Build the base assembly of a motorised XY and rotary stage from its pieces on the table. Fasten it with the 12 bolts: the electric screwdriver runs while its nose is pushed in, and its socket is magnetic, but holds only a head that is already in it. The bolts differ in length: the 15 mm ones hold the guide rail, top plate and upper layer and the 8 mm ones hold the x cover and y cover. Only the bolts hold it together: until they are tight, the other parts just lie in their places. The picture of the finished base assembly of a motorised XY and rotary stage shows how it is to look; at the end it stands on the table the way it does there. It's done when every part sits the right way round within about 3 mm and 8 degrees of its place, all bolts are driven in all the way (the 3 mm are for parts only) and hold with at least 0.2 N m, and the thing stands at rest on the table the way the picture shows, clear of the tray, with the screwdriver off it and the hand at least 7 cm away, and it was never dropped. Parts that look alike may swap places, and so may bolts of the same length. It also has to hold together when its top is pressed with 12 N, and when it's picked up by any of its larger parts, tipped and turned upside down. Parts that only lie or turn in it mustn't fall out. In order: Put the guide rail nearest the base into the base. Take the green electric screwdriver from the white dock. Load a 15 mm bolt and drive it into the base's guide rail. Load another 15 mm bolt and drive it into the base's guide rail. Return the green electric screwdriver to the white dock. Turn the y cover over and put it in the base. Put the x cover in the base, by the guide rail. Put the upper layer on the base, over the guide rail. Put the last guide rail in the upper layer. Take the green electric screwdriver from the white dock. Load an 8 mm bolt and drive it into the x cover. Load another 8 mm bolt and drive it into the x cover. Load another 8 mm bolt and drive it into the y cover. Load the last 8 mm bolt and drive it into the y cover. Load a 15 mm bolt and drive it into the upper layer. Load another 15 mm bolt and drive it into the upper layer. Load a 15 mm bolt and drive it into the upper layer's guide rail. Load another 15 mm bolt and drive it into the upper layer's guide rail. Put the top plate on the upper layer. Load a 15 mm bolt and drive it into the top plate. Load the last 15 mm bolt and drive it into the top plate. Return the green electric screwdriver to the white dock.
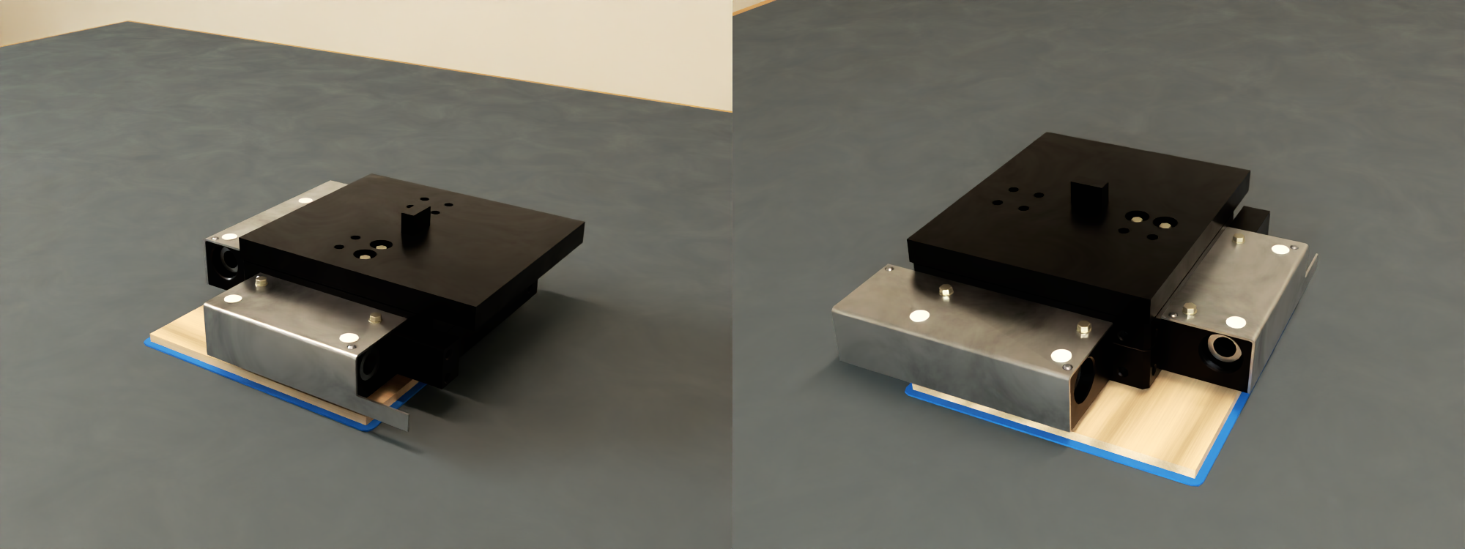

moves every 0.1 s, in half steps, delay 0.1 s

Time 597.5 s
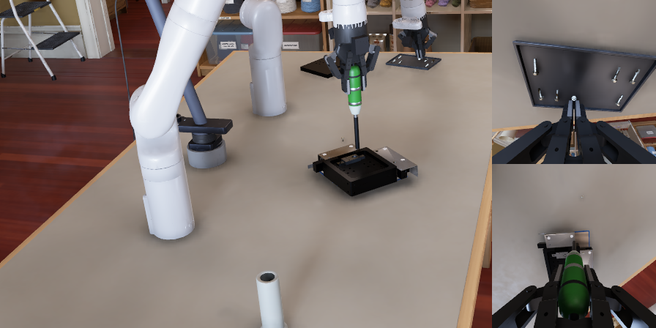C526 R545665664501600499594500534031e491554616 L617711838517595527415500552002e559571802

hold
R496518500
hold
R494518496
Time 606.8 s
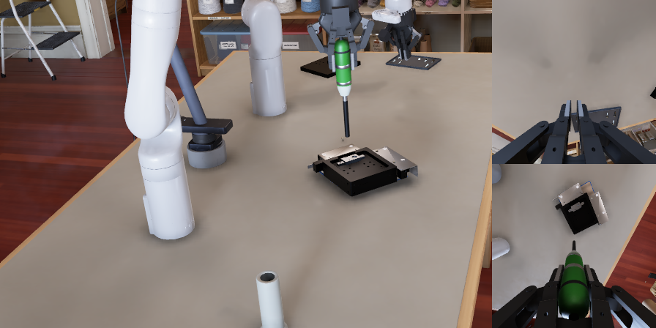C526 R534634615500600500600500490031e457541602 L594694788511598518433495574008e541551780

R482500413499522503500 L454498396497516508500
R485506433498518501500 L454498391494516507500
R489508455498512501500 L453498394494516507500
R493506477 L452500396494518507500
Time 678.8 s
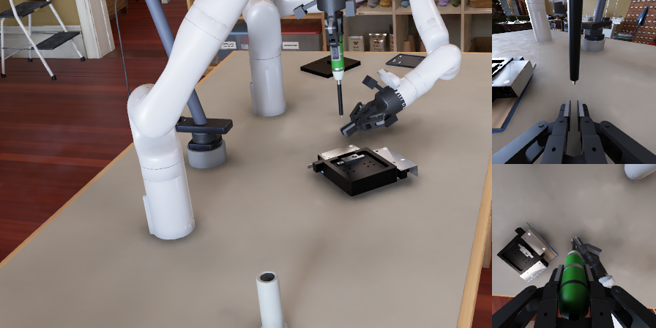C526 R539656700502600498525501597031e503565631 L543708700413537468466500594010e596630785

hold
hold
hold
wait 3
R500496500
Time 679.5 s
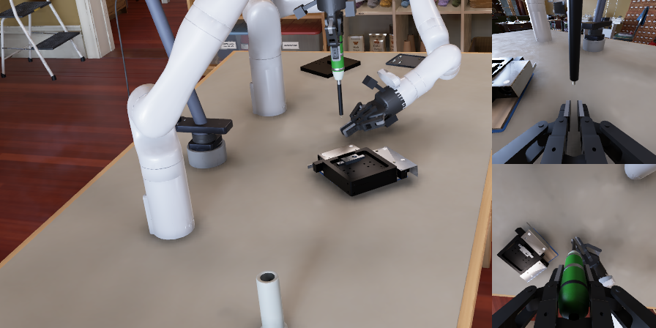C526 R539656700502600498525501597031e503565631 L543708700413537468466500594010e596630785

L501498502
R502492495500504500500 L508494505
R501488487500510500500 L520488507502500499500
R505482473502520499500 L534478515505500496500
R503482456500532500500 L540466527508500493503
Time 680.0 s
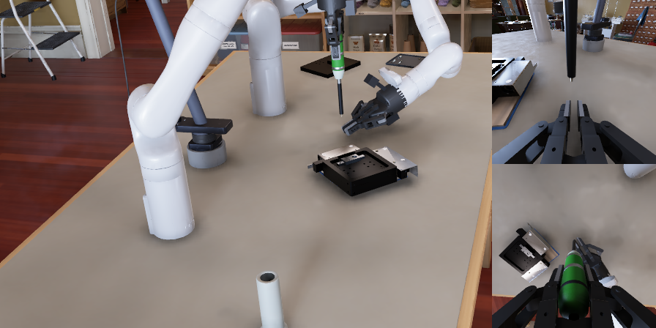C526 R539654698502600498530501596031e501563629 L545706702413538469466500594010e595627786

R507484444500542500500 L550462547512498487503
R506490436501548502500 L550466564517496483503
R510496432500552500500 L550476581523496481503
R510502430500552500500 L548488593526496477495
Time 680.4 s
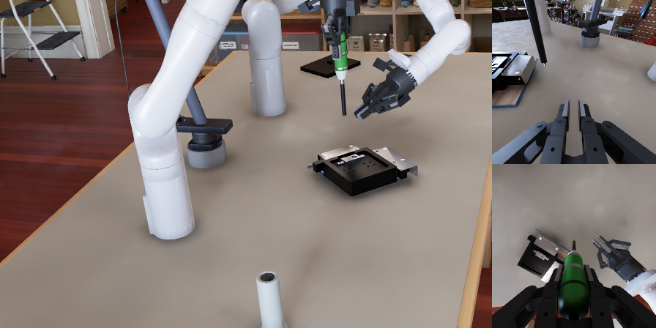C526 R541652686502600498558501582031e496558622 L555699712418550471464494593013e590610792

R510504432500552500500 L551496600526494477500
R510504432500552500500 L552496604525494476500
R508508437498548501500 L551498607525494476500
R507512444498544501500 L553498606525494476500
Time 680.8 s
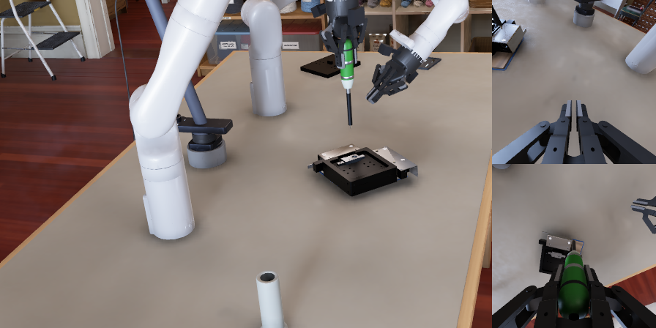C526 R543653672501600498584501555031e491554616 L566698733429567478458484589006e580594798

R507518457499534498500 L551500607525492476500
R504524471499524498500 L551498605524492474500
R501526485500512500500 L548498604524492474500
R502522493500506500500 L551496600522492473500
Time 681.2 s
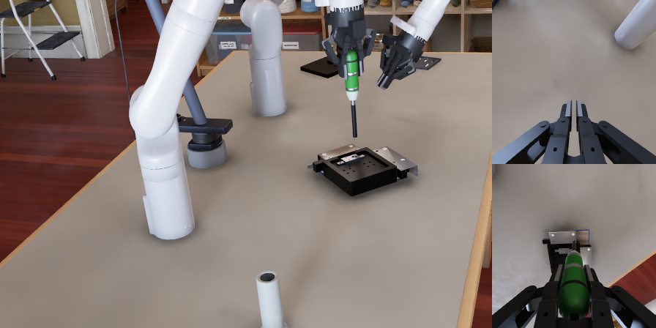C526 R544657664500600497594501535031e490553614 L576698755444582487449478583006e570583802

R501514497 L552494602522490473500
R498506501 L552494604522490473500
L550494603522490473500
L548496604521490471500
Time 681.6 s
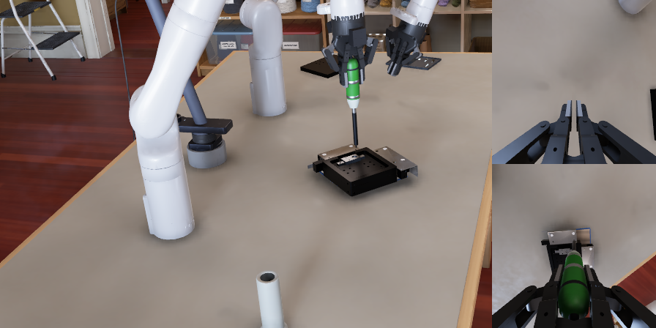C526 R544660663500600497594501533031e491554614 L586697774459591496440476576006e563576805

R500498500 L548496604519490471500
L550496603519490471500
L552494602519488471500
L554494602516488470500
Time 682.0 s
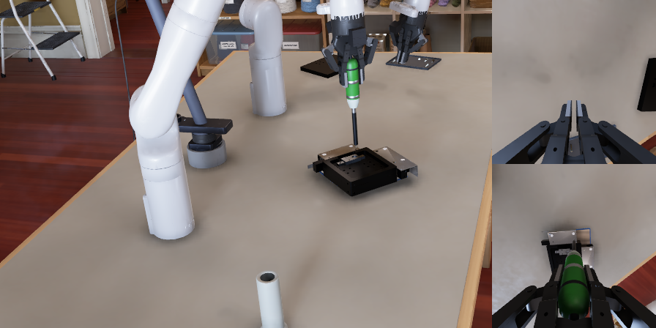C526 R544660663500600497594501533031e491554614 L597696798480598508429480567006e553568807

L552494604516488468500
L551496605516488468500
L549502601516490468500
L550510597514490469500
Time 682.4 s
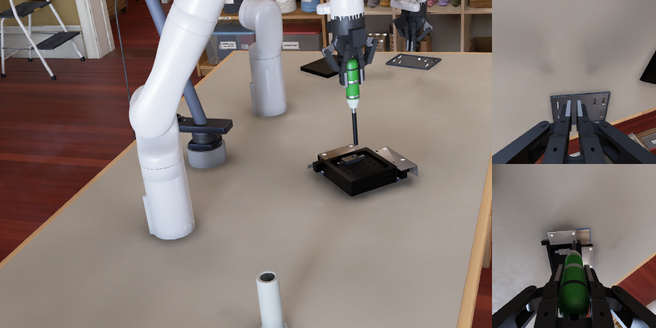C526 R544660663501600497594501533031e491554614 L608695820499598518420489559006e548566810

L542524582513490472500
L533538564510492477500
L521544537507496485500
L511542517
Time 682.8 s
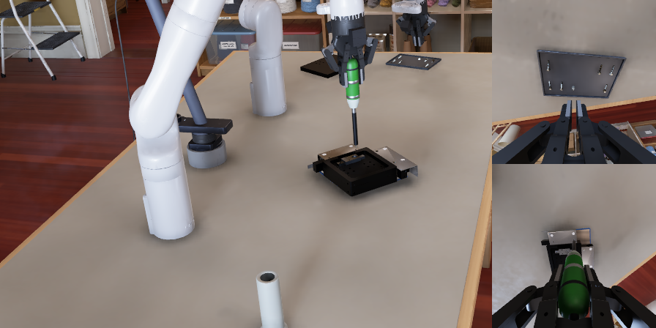C526 R544660663501600497594501533031e491554614 L616701836515595526415499553006e550569812

L505534502
L499528498
L499516498
L499510498
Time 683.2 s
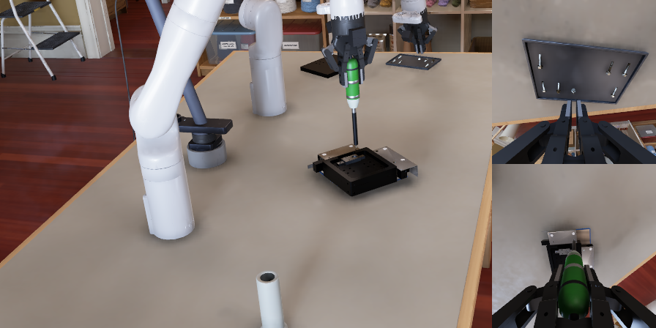C526 R544660663501600497594501533031e491554614 L617707838516595527415500552006e553571812

hold
hold
hold
hold
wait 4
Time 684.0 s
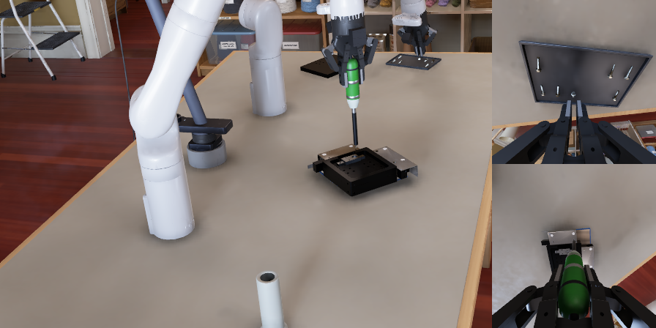C526 R544660663500600497594501533031e491554614 L617708837516595527415500553006e553571812

hold
R501500502
R501502502
R501504502
hold
R500502500
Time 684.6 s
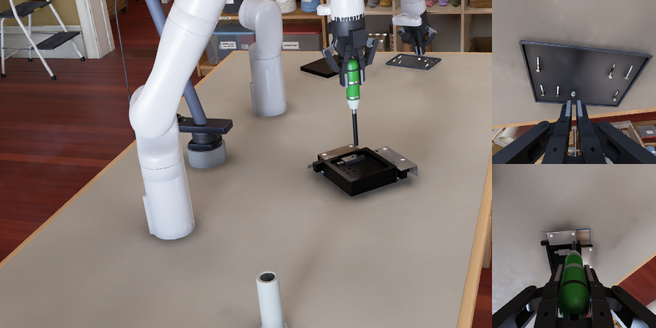C526 R544661664500600497594501533031e491554614 L616708838516595527415500553006e553571812

R500504500
R500504500
R500504500
hold
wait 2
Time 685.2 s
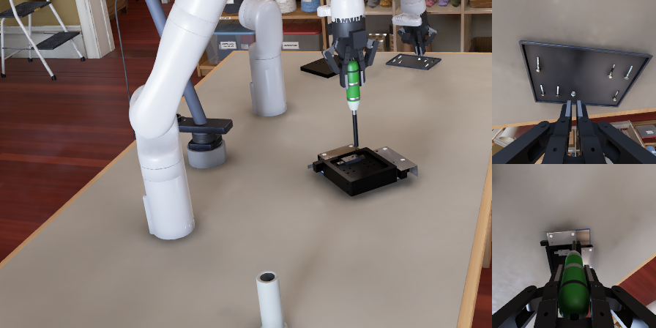C526 R544662664500600497594501533031e491554614 L616708838516595527415500553006e553571812

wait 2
R500502500
R498496501
R498492501
R498490501
hold
R500500500
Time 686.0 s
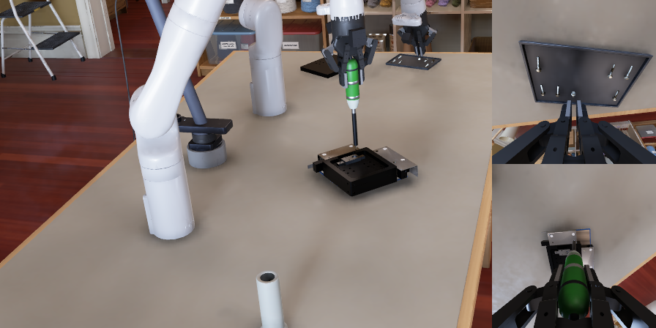C526 R544661664500600497594501533031e491554614 L616708838516595527415500553006e553571812

hold
R500504500
R500504500
R499506498
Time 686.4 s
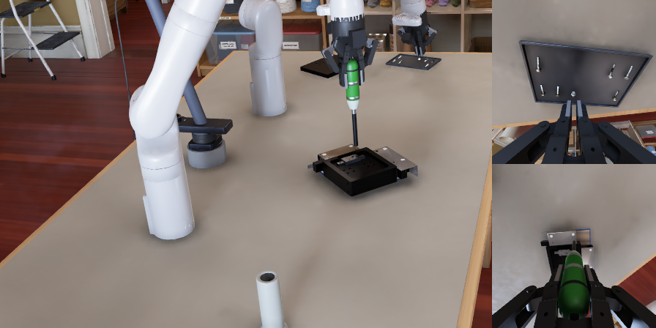C526 R544661664501600497594500533031e491554614 L616708838516595527415500553006e553571812

hold
hold
R500500500
hold
hold
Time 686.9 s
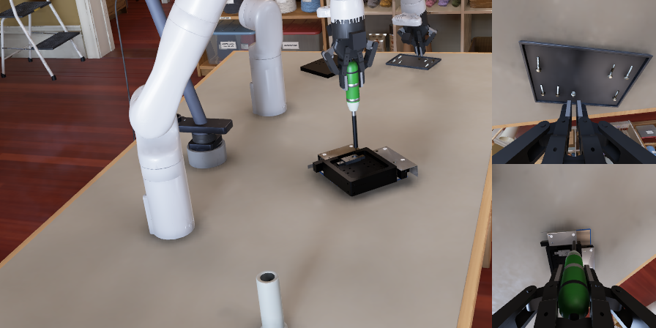C526 R544662664500600497594501533031e491554614 L617708837516595527415500553006e553571812

hold
R500500500
R500506500
R500512500
R500514500
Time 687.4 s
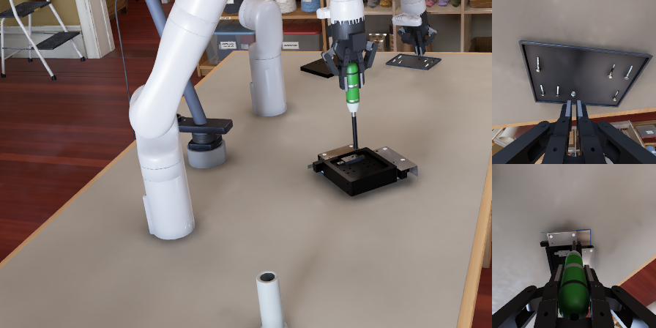C526 R544663664500600497594501533031e492554614 L616708838516595527415500553006e553571812

R500516500
R500514500
hold
hold
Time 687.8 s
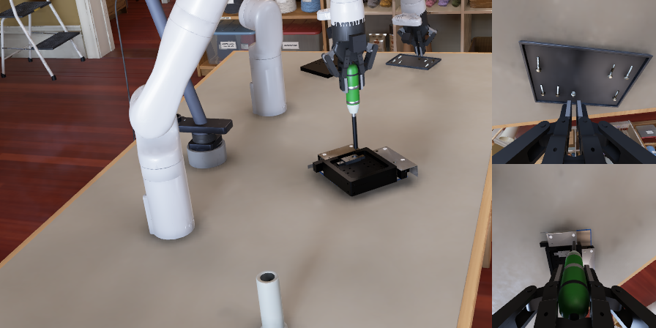C526 R544664664500600497594501533031e492555614 L616708838516595527415500553006e553571812

hold
hold
hold
hold
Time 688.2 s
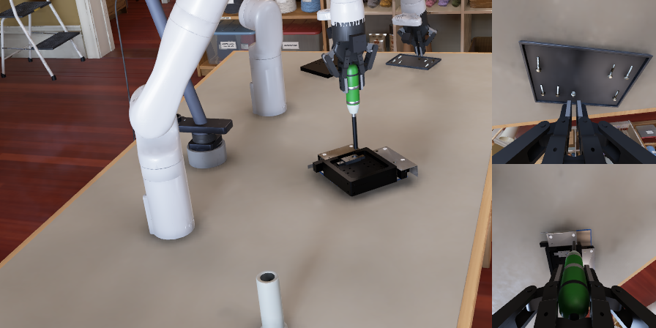C526 R544664664500600497594501534031e492555614 L616708838516595527415500553006e553571812

R499512498
R499514498
L500504500
L502506499
